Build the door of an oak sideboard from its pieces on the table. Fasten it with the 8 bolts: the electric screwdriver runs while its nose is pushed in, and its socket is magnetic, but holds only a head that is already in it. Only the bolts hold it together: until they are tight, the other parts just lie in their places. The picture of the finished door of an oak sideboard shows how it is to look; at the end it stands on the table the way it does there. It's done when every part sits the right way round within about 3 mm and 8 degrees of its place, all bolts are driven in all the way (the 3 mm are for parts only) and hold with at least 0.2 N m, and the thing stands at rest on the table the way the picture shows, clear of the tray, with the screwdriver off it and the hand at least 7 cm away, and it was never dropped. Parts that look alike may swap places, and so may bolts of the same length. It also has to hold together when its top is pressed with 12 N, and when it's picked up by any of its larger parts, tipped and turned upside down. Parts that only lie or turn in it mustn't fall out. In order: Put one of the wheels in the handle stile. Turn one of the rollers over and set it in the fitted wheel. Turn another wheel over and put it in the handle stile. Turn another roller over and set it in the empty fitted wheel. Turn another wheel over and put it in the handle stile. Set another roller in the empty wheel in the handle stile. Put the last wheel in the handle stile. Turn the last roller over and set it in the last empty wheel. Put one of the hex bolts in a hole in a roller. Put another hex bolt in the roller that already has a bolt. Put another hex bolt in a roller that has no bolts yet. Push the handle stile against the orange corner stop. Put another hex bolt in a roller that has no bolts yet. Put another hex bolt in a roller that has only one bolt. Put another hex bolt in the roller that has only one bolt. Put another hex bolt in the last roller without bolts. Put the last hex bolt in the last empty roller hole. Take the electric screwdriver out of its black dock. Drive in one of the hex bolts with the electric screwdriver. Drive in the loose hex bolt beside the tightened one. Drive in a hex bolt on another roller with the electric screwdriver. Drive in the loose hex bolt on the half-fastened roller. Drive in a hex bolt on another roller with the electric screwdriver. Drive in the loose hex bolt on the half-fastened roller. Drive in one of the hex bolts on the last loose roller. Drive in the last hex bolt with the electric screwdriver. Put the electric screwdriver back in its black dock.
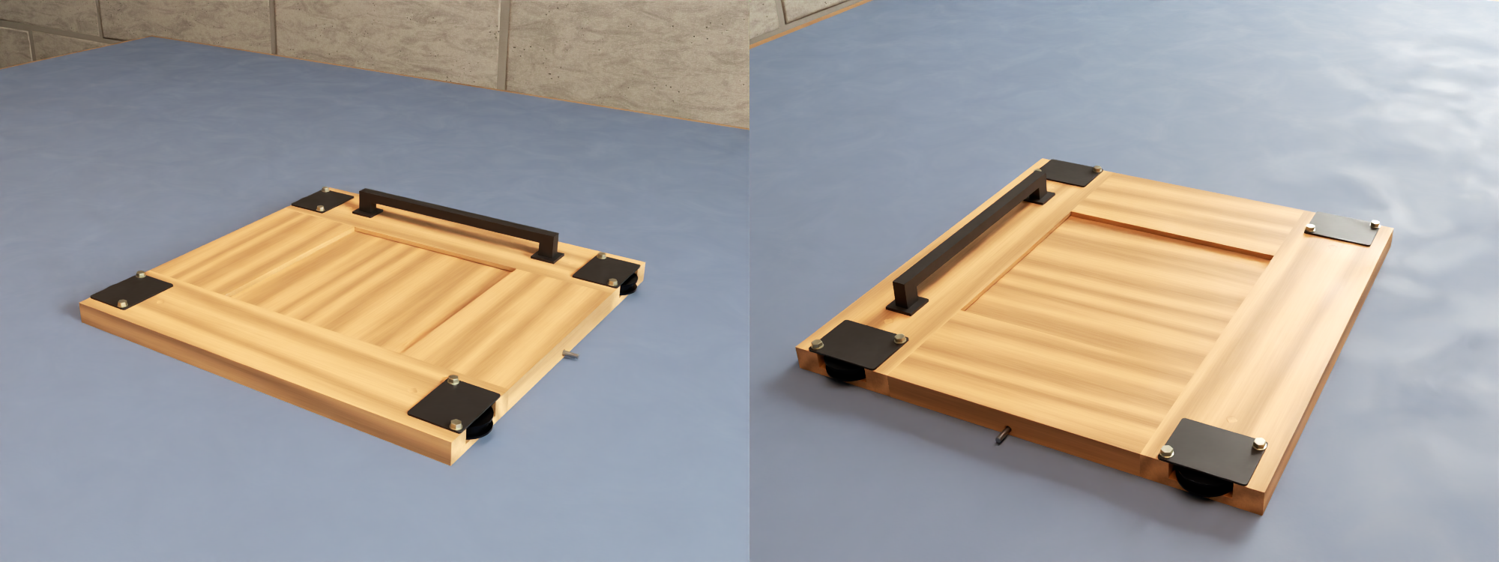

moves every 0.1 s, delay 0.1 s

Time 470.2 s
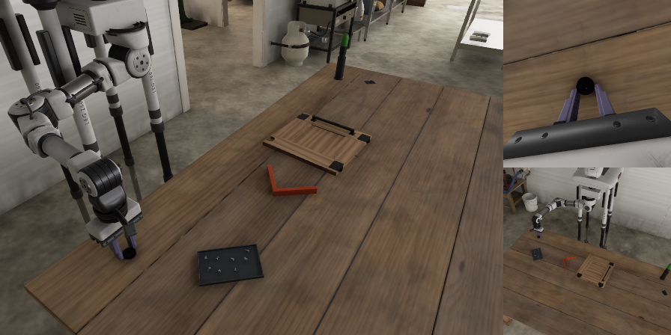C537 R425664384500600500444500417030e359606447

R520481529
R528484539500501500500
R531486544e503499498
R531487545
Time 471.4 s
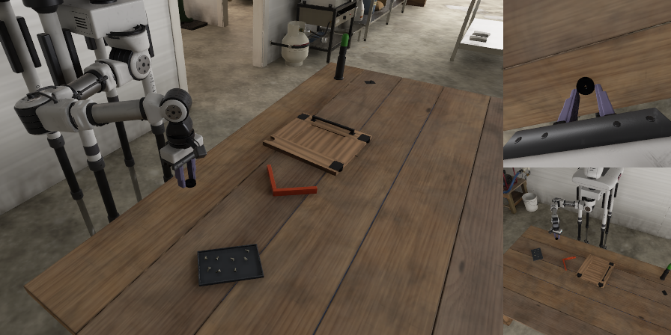C537 R460649436500600500441500419030e372601440

R532498548501501500500e536501490
R533500548
R532500548500501500497
R532502548
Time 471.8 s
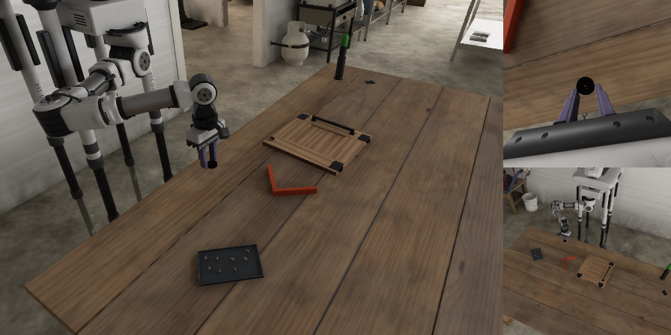C537 R473648456499600500441500420030e388601436

R532500547
R532501548501501499500
R532501548e552502502
R533500547
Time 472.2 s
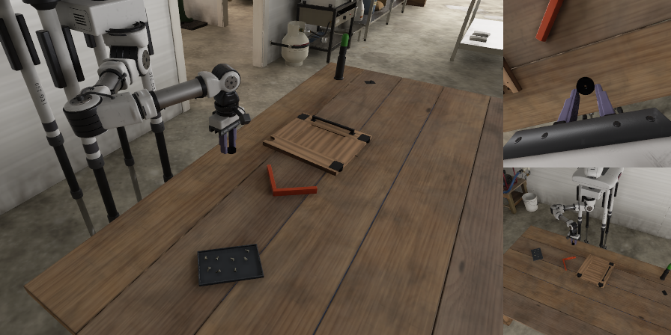C537 R485649473500600500440500420030e404600435

R533499547500501500500
R531499548
R530500547
R529500545e550501519
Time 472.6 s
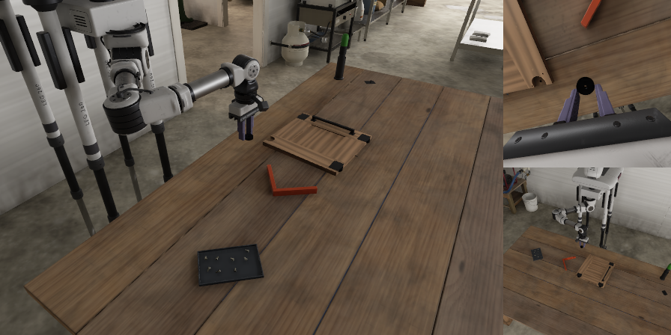C537 R500649495499600500439499421030e432598440

R527500541500501500500
R523500535
R518501526
R513500518
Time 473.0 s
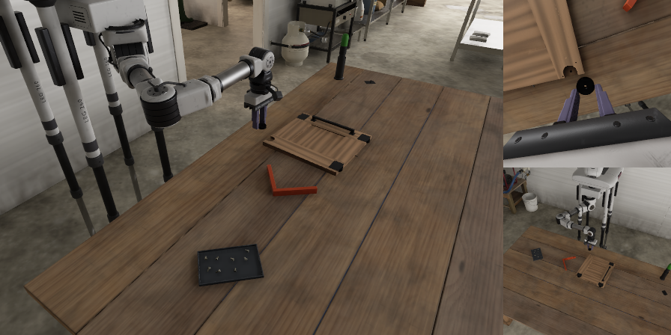C537 R510649510499600499438499422030e448598448

R509500511
R504500505
hold
hold
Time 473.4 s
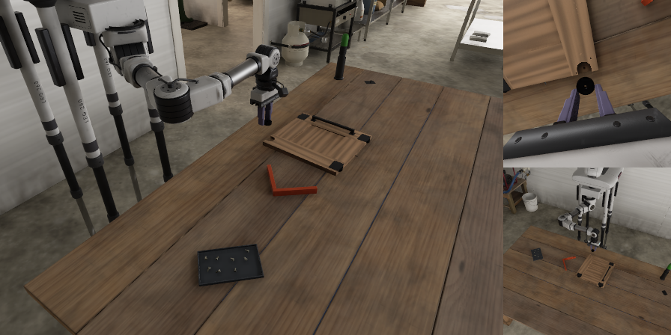C537 R513649514499600500438499422030e451598450

hold
hold
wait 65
R500509500
R499520500
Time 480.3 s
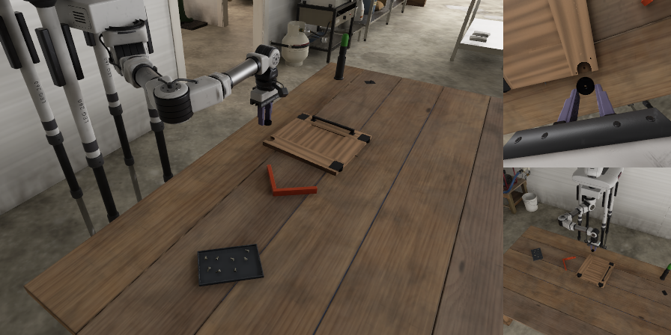C537 R513650514499600500438499422030e451599449

R499529501
R499531502501501499500
R500527500
R502521498500500500500
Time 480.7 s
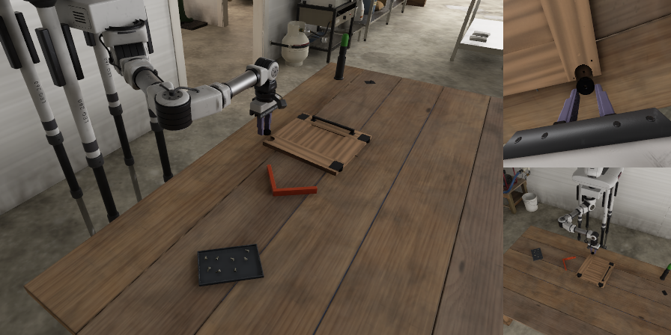C537 R513662515500600500437500422030e450604449

R503513497
R504507497
R503503498
hold
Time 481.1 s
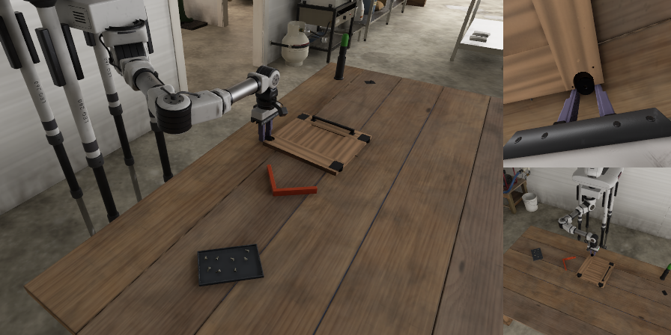C537 R514666513500600500438500422030e450606450

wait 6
R500500500500500500504
hold
hold
hold
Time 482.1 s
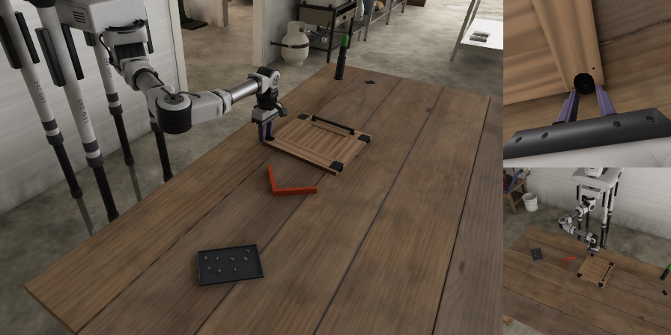C537 R514666513500600500438500422034e450606450

hold
R498500502
R496500504
R495500504
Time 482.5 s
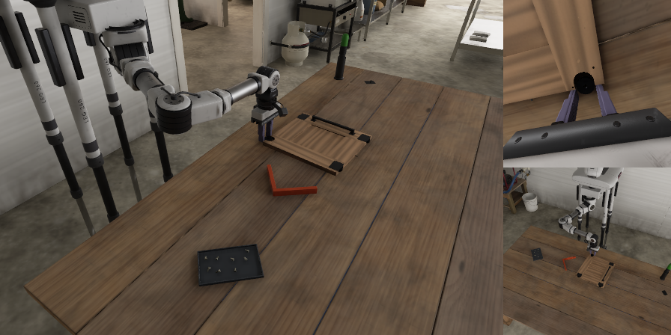C537 R514666514500600500438500422034e450606450

R495500503
R497500502
hold
hold
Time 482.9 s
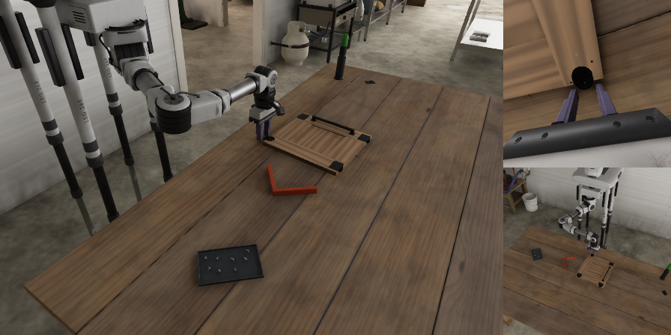C537 R512666515500600500438500422034e450606450

R500500500500500500486
hold
hold
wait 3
R501500499
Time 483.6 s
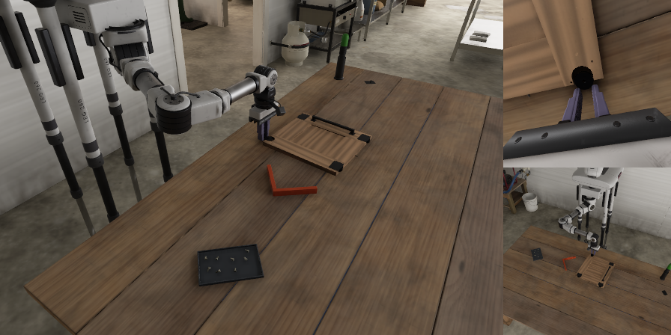C537 R512666515500600500438500422020e450606450

R502500498
R503500497
R504500497
R504500498
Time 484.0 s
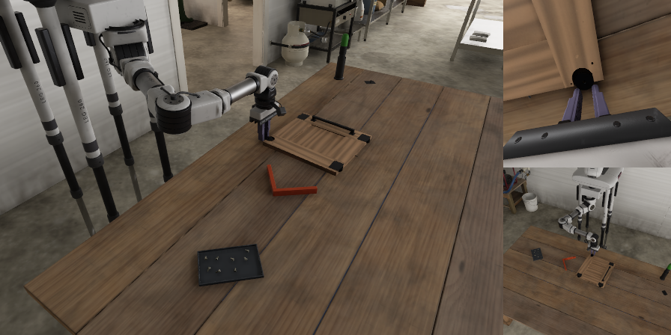C537 R513666514500600500438500422020e450606450

R503500498
R502500498
hold
hold
